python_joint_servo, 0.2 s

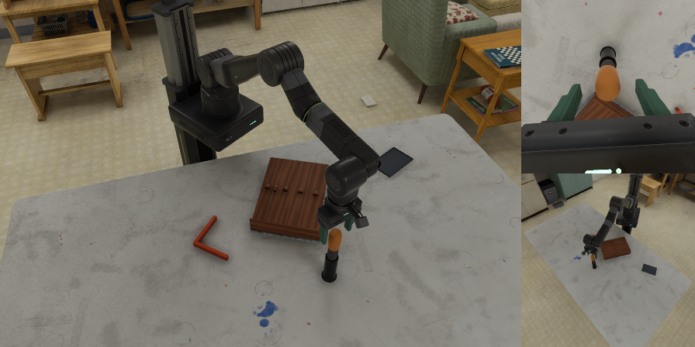R joints 12 69 31 0 80 3, 764 -214 227, 0 0 -100, -26 -97 0, 74. Torso joints 543. Base. Camera 1118 -838 1172, -50 49 -71, 72 69 -3
arm.servo_j([0.205, 1.205, 0.539, -0.001, 1.394, 0.055])
arm.gripper.move(0.074)
torso.move(0.543)
base.move(0.000, 0.000, 0.000)

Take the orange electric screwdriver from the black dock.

arm.servo_j([0.204, 1.236, 0.562, -0.001, 1.338, 0.056])
